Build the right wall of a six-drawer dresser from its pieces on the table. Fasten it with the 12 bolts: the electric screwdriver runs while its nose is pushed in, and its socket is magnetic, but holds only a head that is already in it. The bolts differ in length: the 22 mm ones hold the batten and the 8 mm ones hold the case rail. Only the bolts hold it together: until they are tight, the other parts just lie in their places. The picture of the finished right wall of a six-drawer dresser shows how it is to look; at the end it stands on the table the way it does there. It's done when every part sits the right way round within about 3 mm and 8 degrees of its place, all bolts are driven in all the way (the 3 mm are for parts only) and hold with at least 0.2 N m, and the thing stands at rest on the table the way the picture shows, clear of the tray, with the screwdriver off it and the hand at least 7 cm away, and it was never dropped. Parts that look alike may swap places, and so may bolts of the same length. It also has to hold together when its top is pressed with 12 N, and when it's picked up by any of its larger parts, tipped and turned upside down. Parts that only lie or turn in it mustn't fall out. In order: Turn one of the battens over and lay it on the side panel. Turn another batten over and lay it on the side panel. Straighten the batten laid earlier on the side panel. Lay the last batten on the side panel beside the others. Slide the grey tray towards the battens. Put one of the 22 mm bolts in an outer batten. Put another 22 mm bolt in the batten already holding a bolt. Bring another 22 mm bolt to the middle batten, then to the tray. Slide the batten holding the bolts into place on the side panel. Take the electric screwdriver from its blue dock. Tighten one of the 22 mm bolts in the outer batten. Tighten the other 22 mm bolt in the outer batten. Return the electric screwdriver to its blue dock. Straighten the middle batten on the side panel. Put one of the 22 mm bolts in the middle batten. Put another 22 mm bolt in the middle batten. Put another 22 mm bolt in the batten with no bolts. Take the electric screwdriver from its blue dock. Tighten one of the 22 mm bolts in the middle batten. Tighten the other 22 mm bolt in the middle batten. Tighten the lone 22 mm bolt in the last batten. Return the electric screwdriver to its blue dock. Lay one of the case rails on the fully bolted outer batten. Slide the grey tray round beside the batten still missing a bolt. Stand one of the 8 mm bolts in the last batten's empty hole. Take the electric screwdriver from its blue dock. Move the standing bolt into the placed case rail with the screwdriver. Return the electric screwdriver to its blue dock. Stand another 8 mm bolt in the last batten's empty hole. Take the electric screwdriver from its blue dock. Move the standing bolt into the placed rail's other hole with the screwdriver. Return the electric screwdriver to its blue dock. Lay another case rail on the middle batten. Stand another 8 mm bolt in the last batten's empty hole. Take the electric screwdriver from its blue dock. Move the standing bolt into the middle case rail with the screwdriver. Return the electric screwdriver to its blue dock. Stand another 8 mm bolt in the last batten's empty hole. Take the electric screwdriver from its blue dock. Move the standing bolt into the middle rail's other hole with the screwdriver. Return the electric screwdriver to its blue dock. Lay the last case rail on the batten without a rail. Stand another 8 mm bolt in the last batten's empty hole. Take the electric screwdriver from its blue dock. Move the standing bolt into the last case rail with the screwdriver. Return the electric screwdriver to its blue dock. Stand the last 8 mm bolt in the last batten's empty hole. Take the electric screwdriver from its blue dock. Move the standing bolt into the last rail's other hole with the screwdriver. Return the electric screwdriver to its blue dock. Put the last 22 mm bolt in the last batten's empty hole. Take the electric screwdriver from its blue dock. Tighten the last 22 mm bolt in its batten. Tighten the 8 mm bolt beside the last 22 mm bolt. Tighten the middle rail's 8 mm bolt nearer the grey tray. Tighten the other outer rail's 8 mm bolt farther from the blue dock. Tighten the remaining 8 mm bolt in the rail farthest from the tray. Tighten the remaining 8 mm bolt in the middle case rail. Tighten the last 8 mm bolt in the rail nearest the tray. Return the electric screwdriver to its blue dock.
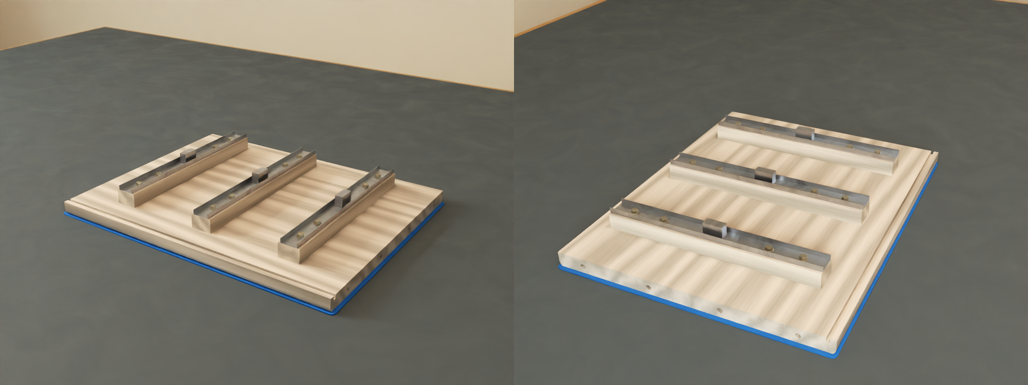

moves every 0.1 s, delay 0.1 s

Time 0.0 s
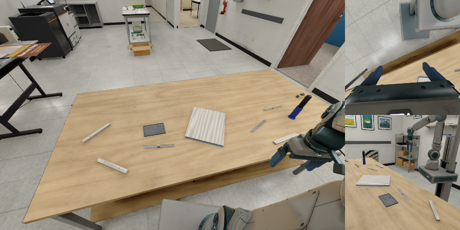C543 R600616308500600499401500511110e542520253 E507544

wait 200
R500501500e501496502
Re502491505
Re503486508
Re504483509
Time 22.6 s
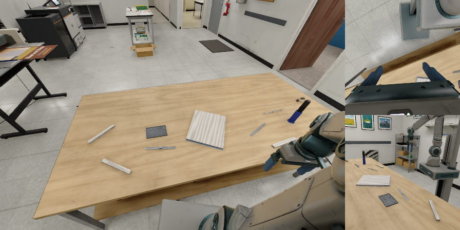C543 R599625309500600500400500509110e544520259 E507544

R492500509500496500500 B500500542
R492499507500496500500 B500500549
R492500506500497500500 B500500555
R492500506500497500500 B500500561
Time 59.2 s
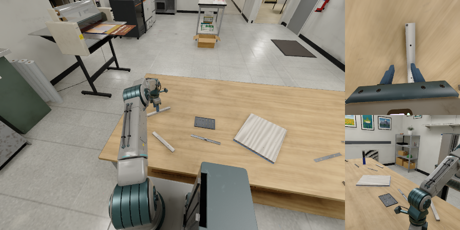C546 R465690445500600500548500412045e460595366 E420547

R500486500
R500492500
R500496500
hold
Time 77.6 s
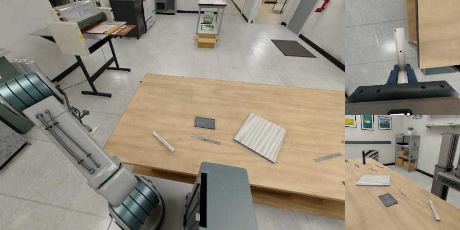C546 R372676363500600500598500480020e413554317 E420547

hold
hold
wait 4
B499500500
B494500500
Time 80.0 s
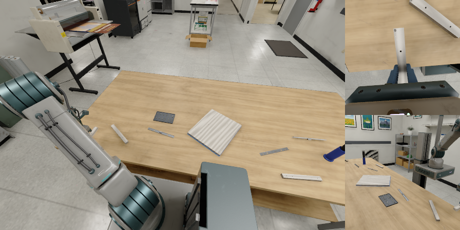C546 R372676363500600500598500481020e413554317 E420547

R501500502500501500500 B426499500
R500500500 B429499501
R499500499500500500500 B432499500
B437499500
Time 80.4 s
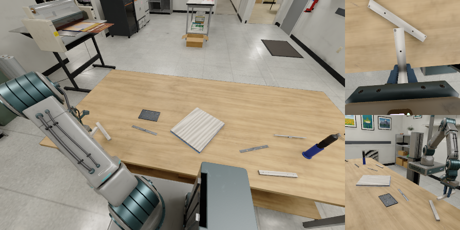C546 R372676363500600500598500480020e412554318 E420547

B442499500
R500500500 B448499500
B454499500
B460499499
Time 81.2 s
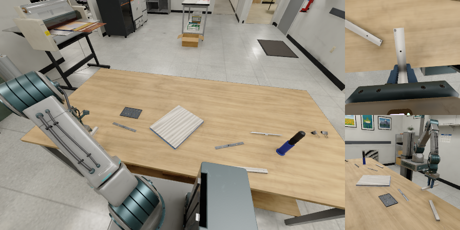C546 R372676363500600500598500480020e412554318 E420547

hold
R499500499
R498500498
hold
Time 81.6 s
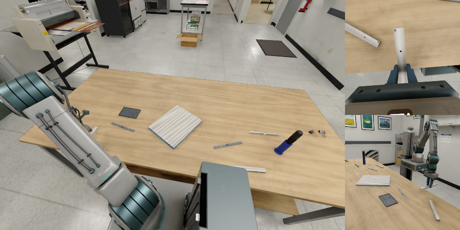C546 R372676363500600500598500480020e413554317 E420547

R499500499
hold
hold
hold
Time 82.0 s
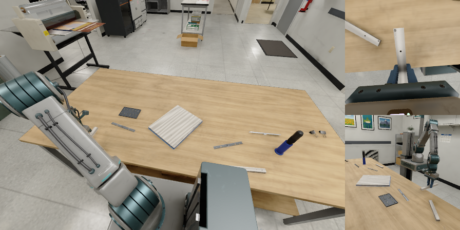C546 R372676363500600500598500480020e413554317 E420547

R501500500
R501500501
R500500500
hold
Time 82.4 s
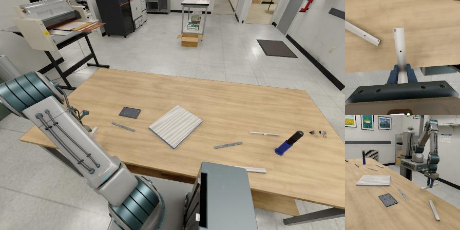C546 R372676363500600500598500480020e413554318 E420547

hold
hold
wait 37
R500501500
R500505500
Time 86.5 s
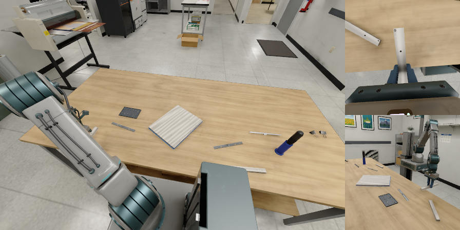C546 R372676363500600500598500480020e412554318 E420547

R500510500
R500516501
R500521501
R500525502
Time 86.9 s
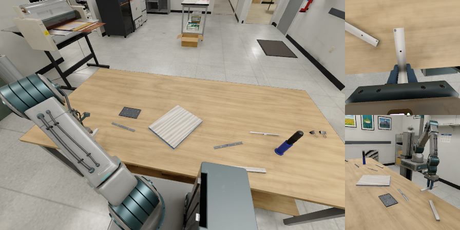C546 R372681363500600500598500480020e411556319 E420547

R500525502
R500522501
R500517500
R500511500
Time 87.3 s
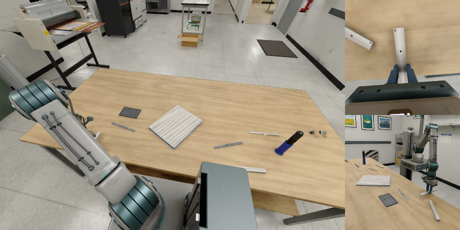C546 R372690363500600500598500480020e409562322 E420547

R500506500
hold
hold
R500500500
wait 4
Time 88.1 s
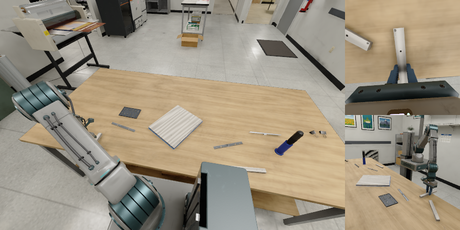C546 R372693363500600500598500480020e408565323 E420547

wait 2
R501501500
R501502499
R500502499
R500502500
R500502500
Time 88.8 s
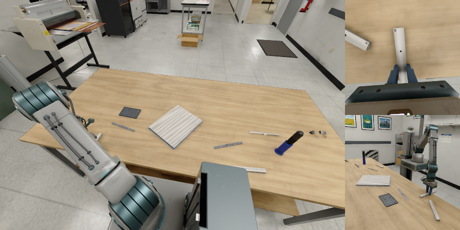C546 R372694363500600500598500480020e407565324 E420547

R501502500
R500500500
hold
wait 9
R501500500500500500519
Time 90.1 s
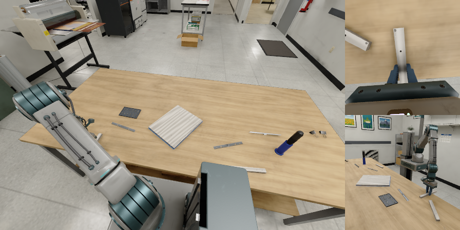C546 R372694363500600500598500480020e407565324 E420547

hold
hold
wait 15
R500498500
R500494500
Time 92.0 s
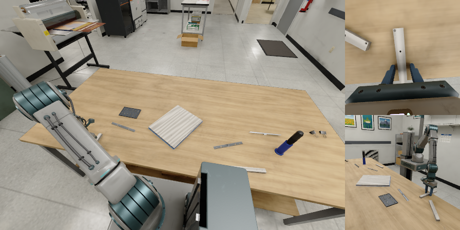C546 R372694363500600500598500480039e408565324 E420547

R500488500
R499482499501500499500
R498480496506500498500
R498482491512500497500
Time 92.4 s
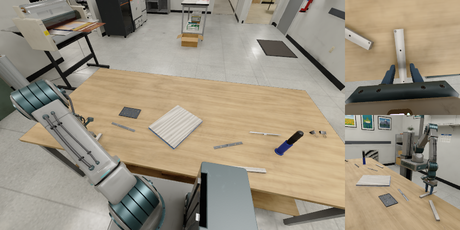C546 R372688363501600501598500480039e408561320 E420547

R497487486519500496500
R497494482524500495500e469496432
R496498480527500494500e463508420
R496500479528500494500e462522410
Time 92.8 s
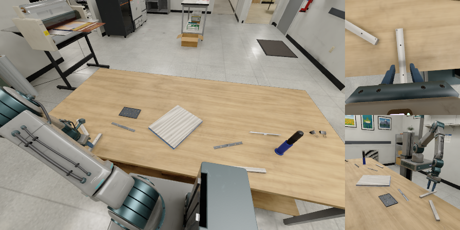C546 R371684358505597524598500480039e401557303 E420547

R495500479529500494500e464536401
R495501477531500494500e470553394
R494501476534500493500
R494502474537500492500
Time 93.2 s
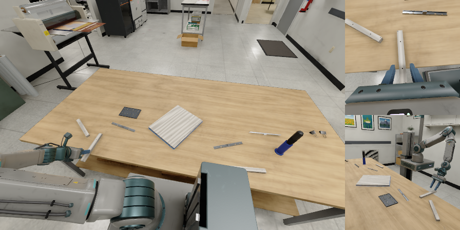C546 R370685350512580559598500480039e388570265 E420547

R493501473538500492500
R495501474538500493500
R495502475536500493500
R496505479532500493500
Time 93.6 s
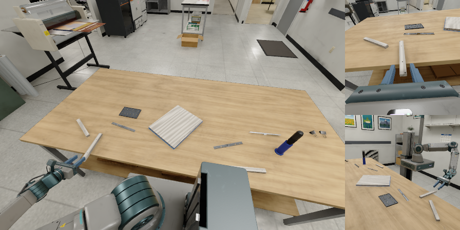C546 R367685339519534592598501480039e392616221 E420547

R497509487526500494500
R500513496518500496500
R501517503510500498500
R502516506505500499500
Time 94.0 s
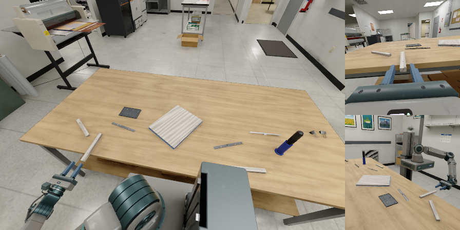C546 R366688334520503598598500480039e397635218 E420547

R502512507
R501507504
R500503502
hold
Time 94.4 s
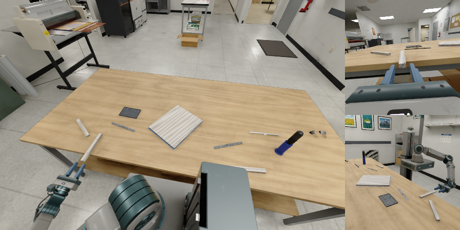C546 R366693336520499598598500480039e397642221 E420547

hold
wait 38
R500500501
R501500503
R502500507
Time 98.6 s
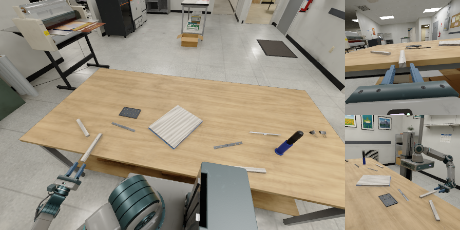C546 R366693336520499598598500480039e397642221 E420547

R503500511
R503499514
R504499516
R504500517
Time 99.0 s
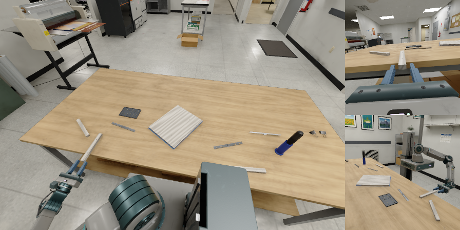C546 R367693341520499598598500480039e395643223 E420547

R504501517
R503500515
R502500511
R502500507
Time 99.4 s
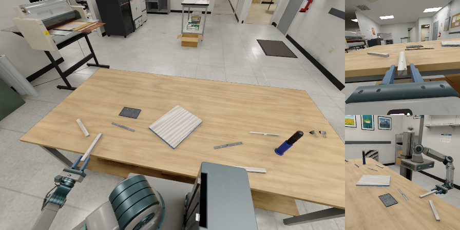C546 R369693347520499598598500480039e394644227 E420547

R501500504
hold
hold
hold
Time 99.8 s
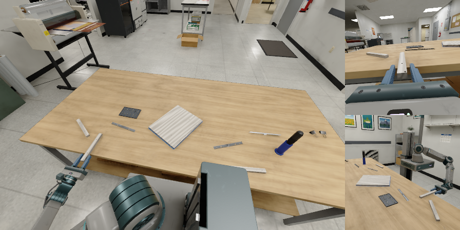C546 R369693349520499598598500480039e394645227 E420547

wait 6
R500500500500500500460
hold
hold
hold
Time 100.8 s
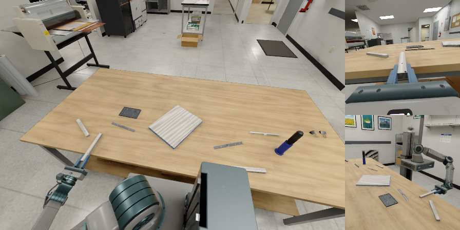C546 R369693349520499598598500480021e394645227 E420547

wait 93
R500499500
R500496500
R500493500500500503500
R500491500501500508500
R500492500504500517500
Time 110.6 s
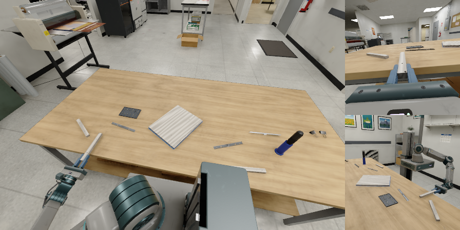C546 R369691349520499598598503480021e394643226 E420547

R500494501506500527500e509512493
R500496501508500536500
R500498500509500543500e508512496
R500500500510500547500e503504498
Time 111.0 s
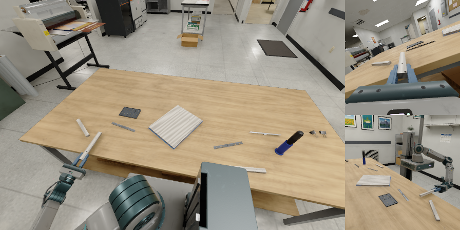C546 R369689349520499598588543483021e397648224 E420547

R499500500510499548500e501501499
R500500500510500547500e501501499
R500499500510500548500e501501499
R500500500510500548500e499499500
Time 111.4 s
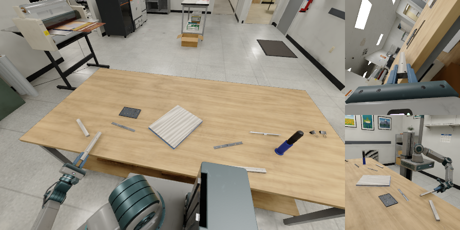C546 R369689349520499598542591493021e397649224 E420547

R500500500510499548500e500499500
R500500500509499548500e501500500
R500500500509500548500e502502499
R500500500510500548500e500500500
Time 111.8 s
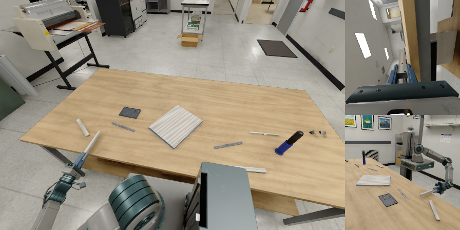C546 R368689349520499598484599504021e397649224 E420547

R500500500510500548500e499500500
R500500500510500548500e500500500
R500499500510500548500e501501500
R500500500509500546500e501501500
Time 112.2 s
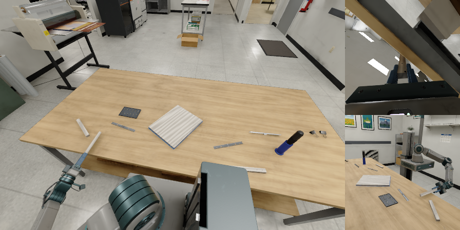C546 R368688349520499598426566516021e397649224 E420547

R501502500508499542500e499499500
R501504500507499533500e499501501
R500505500505500523500
R499506500503500514500e499502503
